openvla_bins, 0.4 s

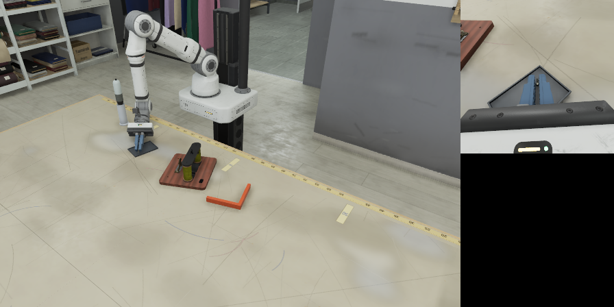R -410 -24 1521, 1 90 -44, -100 0 -2, 6. Base. Camera 844, 0 -83 -55

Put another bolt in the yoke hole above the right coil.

143 101 103 154 106 132 0 128 128 128
